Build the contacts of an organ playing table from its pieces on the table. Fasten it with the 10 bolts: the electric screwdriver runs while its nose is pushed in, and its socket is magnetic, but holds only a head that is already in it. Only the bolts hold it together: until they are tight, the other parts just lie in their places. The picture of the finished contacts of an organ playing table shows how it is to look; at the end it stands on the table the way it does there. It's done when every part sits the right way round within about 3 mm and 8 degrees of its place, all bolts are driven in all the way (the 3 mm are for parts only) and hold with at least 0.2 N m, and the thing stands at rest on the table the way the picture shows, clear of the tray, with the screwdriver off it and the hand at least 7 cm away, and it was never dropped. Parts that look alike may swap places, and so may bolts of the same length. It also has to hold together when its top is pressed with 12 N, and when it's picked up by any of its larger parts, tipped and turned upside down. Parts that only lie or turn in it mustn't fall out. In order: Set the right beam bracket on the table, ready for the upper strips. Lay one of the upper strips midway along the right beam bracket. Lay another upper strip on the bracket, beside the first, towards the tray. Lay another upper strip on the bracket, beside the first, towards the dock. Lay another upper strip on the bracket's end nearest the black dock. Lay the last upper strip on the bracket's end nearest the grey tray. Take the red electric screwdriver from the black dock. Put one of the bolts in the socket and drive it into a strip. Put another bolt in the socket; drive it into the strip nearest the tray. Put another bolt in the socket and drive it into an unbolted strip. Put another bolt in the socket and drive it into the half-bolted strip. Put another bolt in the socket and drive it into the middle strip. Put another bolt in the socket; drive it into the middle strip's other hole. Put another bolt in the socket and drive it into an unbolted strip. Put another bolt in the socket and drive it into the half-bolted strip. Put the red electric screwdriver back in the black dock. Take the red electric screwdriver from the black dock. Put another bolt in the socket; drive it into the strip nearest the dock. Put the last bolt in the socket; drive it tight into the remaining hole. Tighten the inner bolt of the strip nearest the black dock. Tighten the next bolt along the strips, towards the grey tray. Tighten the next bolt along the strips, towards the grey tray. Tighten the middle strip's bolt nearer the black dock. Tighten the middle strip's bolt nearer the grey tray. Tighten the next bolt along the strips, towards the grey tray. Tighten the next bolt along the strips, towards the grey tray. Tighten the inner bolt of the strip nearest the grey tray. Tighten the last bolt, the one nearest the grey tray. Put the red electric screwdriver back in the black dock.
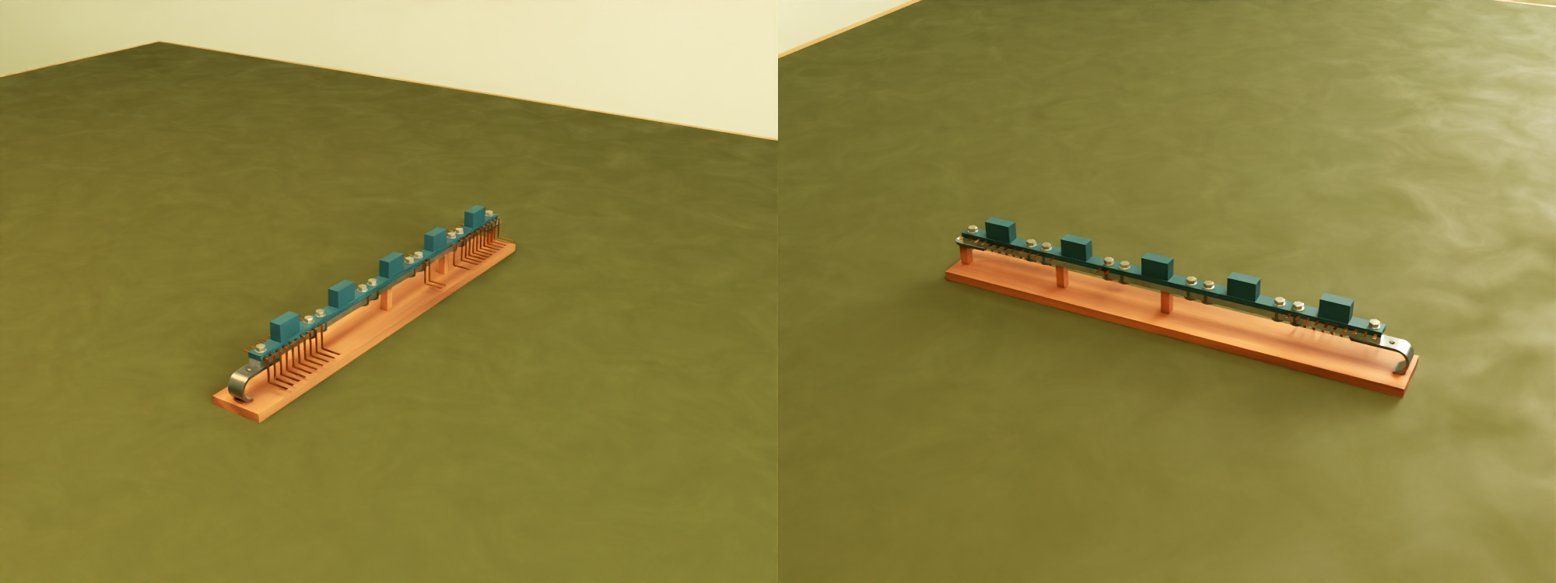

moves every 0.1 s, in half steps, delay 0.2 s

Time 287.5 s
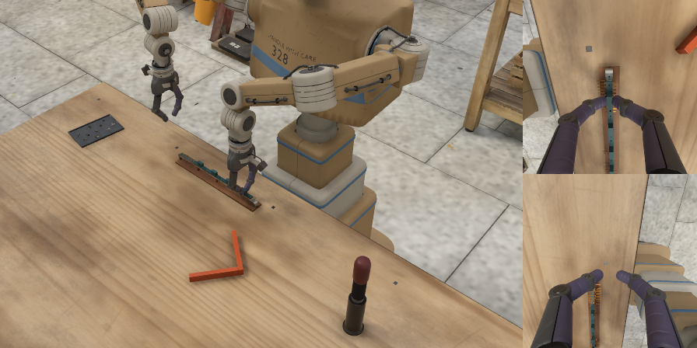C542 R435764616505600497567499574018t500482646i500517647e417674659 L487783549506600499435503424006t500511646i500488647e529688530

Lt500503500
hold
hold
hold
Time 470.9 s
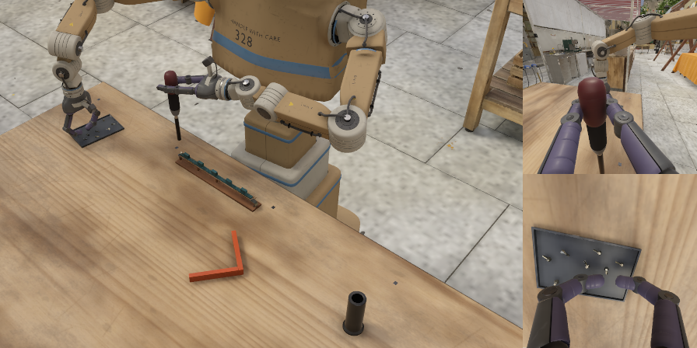C542 R358787621495600504432500426014t500485630i500515630e382694667 L438724598410508543543496590018t500494651i500460657e551722538

Lt502449460i498568481
Lt502449459i498568481
Lt502449460i498568481
Lt502449459i498568481
Lt502449460i498568481
Lt502449459i498568481
Lt502449460i498568481
Lt502449459i498568481
Lt502449460i498568481
Lt502449459i498568481
Lt502449460i498568481
Lt502449459i498568481
Lt502449460i498568481
Lt502449459i498568481
Lt502449460i498568481
Lt502449459i498568481
Lt502449460i498568481
R504498501 Lt502449459i498568481
R506500501 Lt502449460i498568481
R507502503 Lt502449459i498568481
R507504503 Lt502449460i498568481
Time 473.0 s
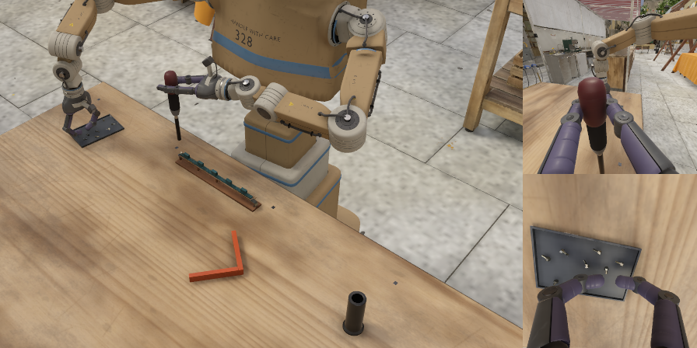C542 R358787622495600505432500426014t500485630i500515630e382694667 L438724598410508543543496590018t500494651i500460657e551722538

R506504501 Lt502449459i498568481
R504504501 Lt502449460i498568481
R504504501 Lt502449459i498568481
R502506502 Lt502449460i498568481
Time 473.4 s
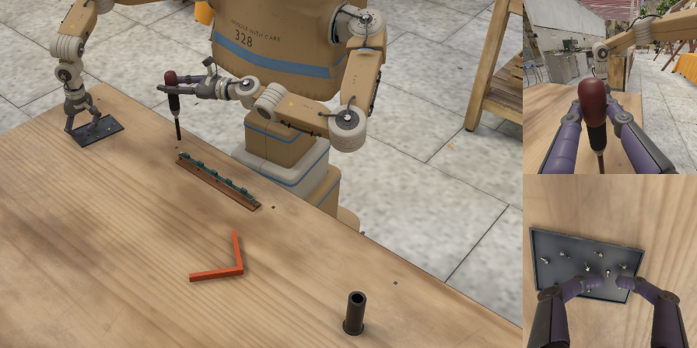C542 R358789622495600505432500426014t500485630i500515630e382695668 L438724598410508543543496590018t500494651i500460657e551722538

R502504500 Lt502449459i498568481
R502504502 Lt502449460i498568481
R504504501 Lt502449459i498568481
R502496502 Lt502449460i498568481
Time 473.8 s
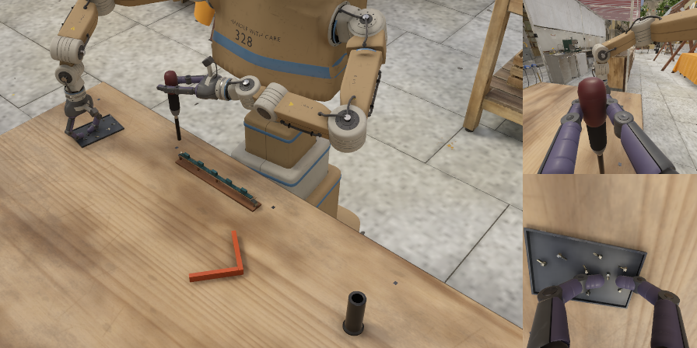C542 R358791622495600505432500426014t500485630i500515630e382696667 L438724598410508543543496590018t500494651i500460657e551722538

Lt502449459i498568481
Lt502449460i498568481
Lt502449459i498568481
Lt502449460i498568481
Rt500499500 Lt502449459i498568481
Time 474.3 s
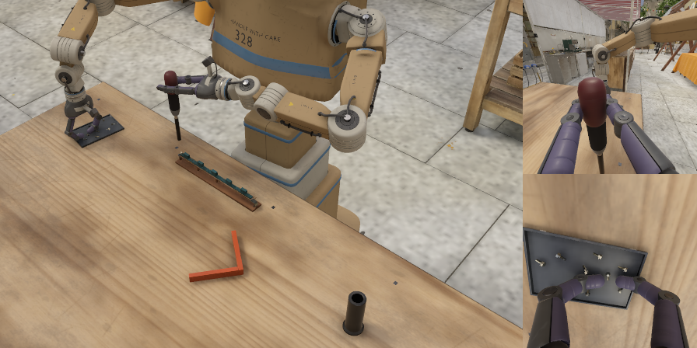C542 R358791622495600505432500426014t500485630i500515630e382696667 L438724598410508543543496590018t500494651i500460657e551722538

Rt500501500i500499500 Lt502449460i498568481
Rt500505500i500496500 Lt502449459i498568481
Lt502449460i498568481
Rt500504500i500495500 Lt502449459i498568481
Rt500503500i500495500 Lt502449460i498568481
Rt500503500i500495500 Lt502449459i498568481
Rt500503500i500495500 Lt502449460i498568481
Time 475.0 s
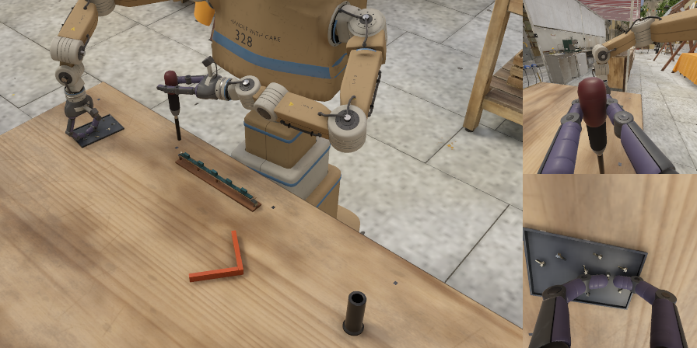C542 R358791622495600505432500426005t500490630i500511630e382696667 L438724598410508543543496590018t500494651i500460657e551722538

Rt500504500i500496500 Lt502449459i498568481
Rt500499500i500499500 Lt502449460i498568481
Rt500501498i500496497 Lt502449459i498568481
Rt500502498i500495497 Lt502449460i498568481
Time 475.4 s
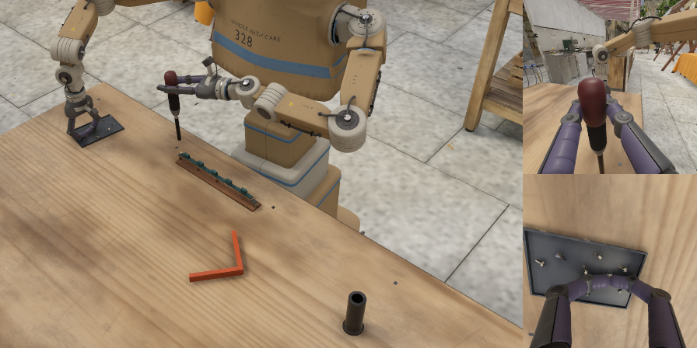C542 R358791622495600505432500426000t500493630i500507631e382696667 L438724598410508543543496590018t500494651i500460657e551722538

Rt500503498 Lt502449459i498568481
Lt502449460i498568481
Lt502449459i498568481
Lt502449460i498568481
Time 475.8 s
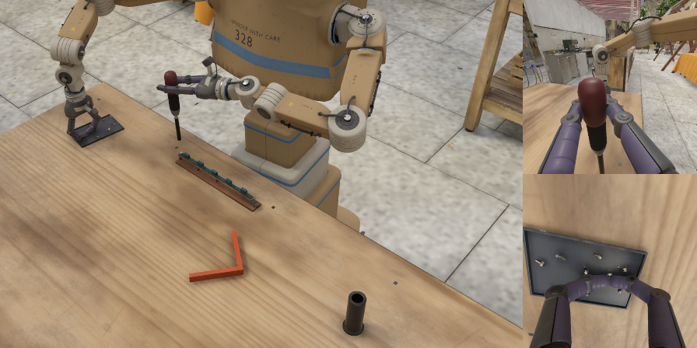C542 R358791622495600505432500426000t500492629i500506630e382696667 L438724598410508543543496590018t500494651i500460657e551722538

Lt502449459i498568481
Lt502449460i498568481
Lt502449459i498568481
Lt502449460i498568481
Lt502449459i498568481
Lt502449460i498568481
Lt502449459i498568481
Lt502449460i498568481
Lt502449459i498568481
Lt502449460i498568481
Lt502449459i498568481
Lt502449460i498568481
Lt502449459i498568481
Lt502449460i498568481
Lt502449459i498568481
Lt502449460i498568481
Lt502449459i498568481
Lt502449460i498568481
Lt502449459i498568481
Lt502449460i498568481
Lt502449459i498568481
Lt502449460i498568481
Lt502449459i498568481
Lt502449460i498568481
Lt502449459i498568481
Lt502449460i498568481
Lt502449459i498568481
R504492501 Lt502449460i498568481
R504488501 Lt502449459i498568481
R510480498495500497500 Lt502449460i498568481
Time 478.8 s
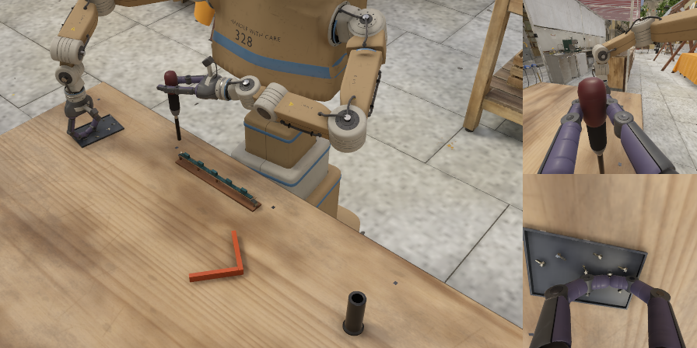C542 R358791622495600505432500426000t500492629i500506630e382696667 L438724598410508543543496590018t500494651i500460657e551722538

R520472496490500492500 Lt502449459i498568481
R541470489479502480500 Lt502449460i498568481
R561474481469502468500 Lt502449459i498568481
R579478475459502460500 Lt502449460i498568481
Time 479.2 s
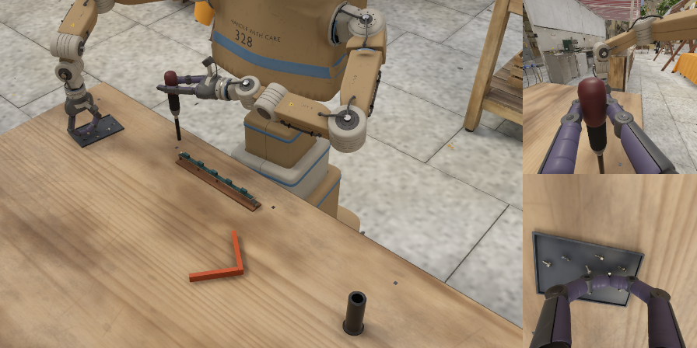C542 R360788621497600501432499426000t500492629i500506630e382695670 L438724598410508543543496590018t500494651i500460657e551722538

R588480473453502453500 Lt502449459i498568481
R592480470451502451500t500503499 Lt502449460i498568481
R589480469451502451500 Lt502449459i498568481
R591482468451502451500 Lt502449460i498568481
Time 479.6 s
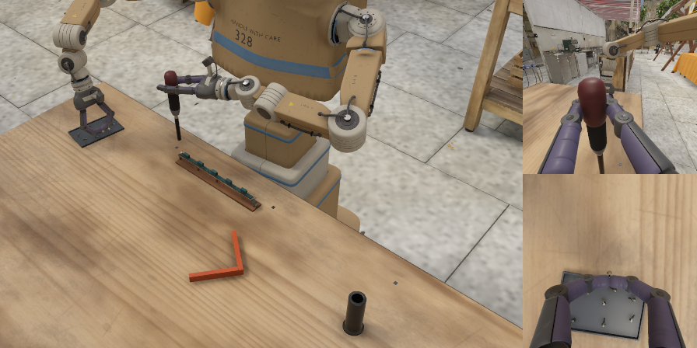C542 R375784616523594475431498428000t500492629i500506630e381698684 L438724598410508543543496590018t500494651i500460657e551722538

R590484471451502451500i500495497 Lt502449459i498568481
R594484470450502449500 Lt502449460i498568481
R593484468450502449500e515562505 Lt502449459i498568481
R593486468451502451500 L497496503t502449460i498568481
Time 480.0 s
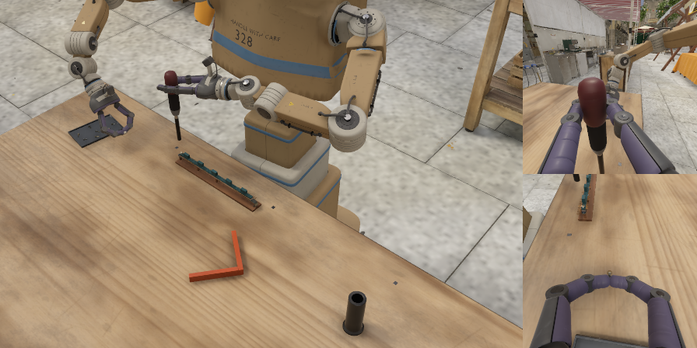C542 R394781609551568447429498430000t500493630i500506630e383706694 L438724598410508543543496590018t500494651i500460657e551722538

R588488471453502453500 L487496505t502449459i498568481
R572490474463502463500 L466496513t502449460i498568481
R559492477474502475500 L443496520t502449459i498568481
R539492481485502487500 L441496521t502449460i498568481
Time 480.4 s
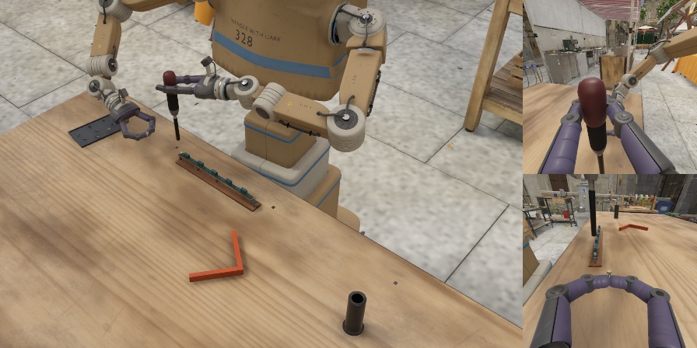C542 R412778602567527431428500431000t500493630i500506630e387720694 L437724598410508543543496590018t500494651i500460657e550722538

R522496489 L458496513t502449459i498568481
R513496493 L479494507t502449460i498568481
L495494503t502449459i498568481
Lt502449460i498568481
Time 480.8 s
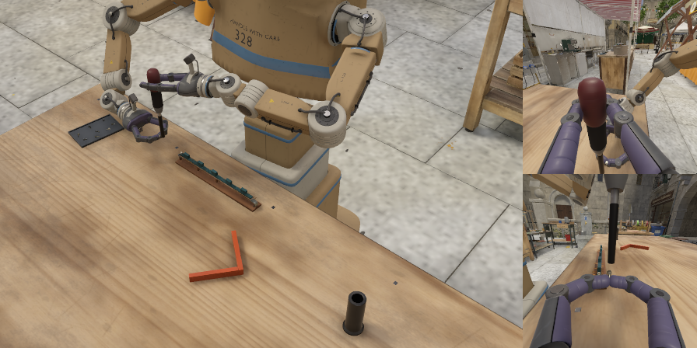C542 R420777597568511428427500431000t500493630i500506630e390728692 L425725602410508543543496590018t500494651i500460657e539722543

Lt502449459i498568481
Lt502449460i498568481
Lt502449459i498568481
Lt502449460i498568481
Lt502449459i498568481
Lt502449460i498568481
Lt502449459i498568481
Lt502449460i498568481
Lt502449459i498568481
Lt502449460i498568481
Lt502449459i498568481
Lt502449460i498568481
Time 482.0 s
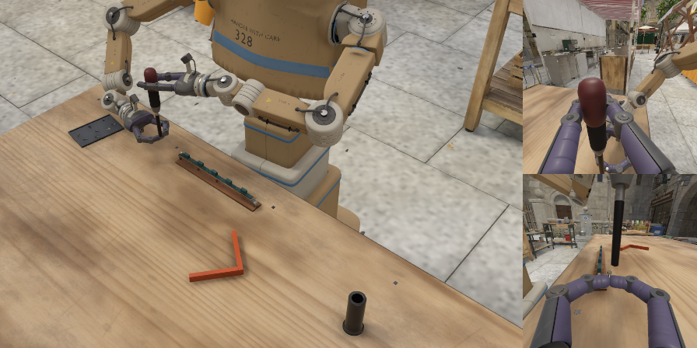C542 R421777597568510428427500431000t500493630i500506630e390729692 L424724602410508543543496590018t500494651i500460657e538722543

Lt502449459i498568481
Lt502449460i498568481
Lt502449459i498568481
Ri500496498 Lt502449460i498568481
Lt502449459i498568481
Lt502449460i498568481
Rt500503498 Lt502449459i498568481
Lt502449460i498568481
Lt502449459i498568481
Lt502449460i498568481
Lt502449459i498568481
Lt502449460i498568481
Lt502449459i498568481
Lt502449460i498568481
Lt502449459i498568481
Lt502449460i498568481
Lt502449459i498568481
Lt502449460i498568481
Lt502449459i498568481
Lt502449460i498568481
Lt502449459i498568481
Lt502449460i498568481
Lt502449459i498568481
Lt502449460i498568481
Lt502449459i498568481
Lt502449460i498568481
Lt502449459i498568481
Lt502449460i498568481
Lt502449459i498568481
Lt502449460i498568481
Lt502449459i498568481
Lt502449460i498568481
Lt502449459i498568481
Lt502449460i498568481
Lt502449459i498568481
Lt502449460i498568481
Lt502449459i498568481
Lt502449460i498568481
Lt502449459i498568481
Lt502449460i498568481
Lt502449459i498568481
Lt502449460i498568481
Lt502449459i498568481
Lt502449460i498568481
Lt502449459i498568481
Lt502449460i498568481
Lt502449459i498568481
Lt502449460i498568481
Lt502449459i498568481
Lt502449460i498568481
Lt502449459i498568481
Lt502449460i498568481
Lt502449459i498567481
Lt502449460i498567481
Lt502449459i498567481
Lt502449460i498567481
Lt502449459i498567481
Lt502449460i498567481
Lt502449459i498567481
Lt502449460i498567481
Lt502449459i498567481
Lt502449460i498567481
Lt502449459i498567481
Lt502449460i498567481
Lt502449459i498567481
Lt502449460i498567481
Lt502449459i498567481
Lt502449460i498566481
Lt502449459i498566481
Lt502449460i498566481
R503496497 Lt502449459i498566481
R503496495 Lt502449460i498566481
R504498491500502500500 Lt502449459i498565482
R505498487 Lt502449460i498565482
R507496486500502500500 Lt502449459i498565482
